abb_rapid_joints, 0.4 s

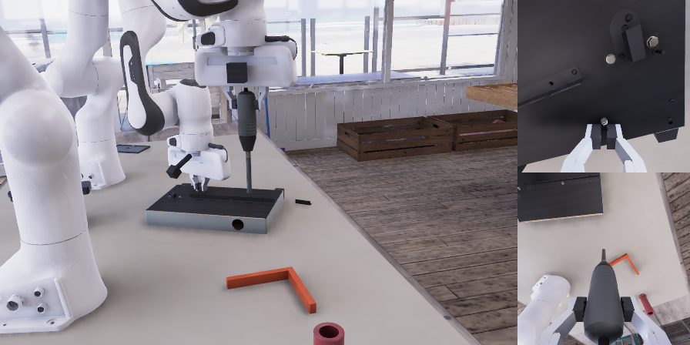R joints 14 -29 0 149 0 61 -44, 430 -270 327, 0 0 -100, 85 -53 0, 38. L joints 51 16 -4 151 6 13 83, 352 58 52, 0 0 -100, -66 75 0, 6. Camera 260 -1189 486, 19 93 -31, 98 -21 -4
T_ROB_R: MoveAbsJ [14.2,-29.4,-0.5,148.6,-0.2,60.7,-44.0], vmax, fine, tool0;
T_ROB_R: g_MoveTo 37.7;
T_ROB_L: MoveAbsJ [51.3,16.1,-4.2,151.1,5.6,13.0,83.2], vmax, fine, tool0;
T_ROB_L: g_MoveTo 6.0;

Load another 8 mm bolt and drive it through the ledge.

T_ROB_R: MoveAbsJ [14.2,-29.5,-0.5,148.5,-0.3,60.9,-44.0], vmax, fine, tool0;
T_ROB_R: g_MoveTo 0.0;
T_ROB_L: MoveAbsJ [51.8,16.1,-4.2,151.1,5.5,13.0,83.7], vmax, fine, tool0;
T_ROB_L: g_MoveTo 8.0;
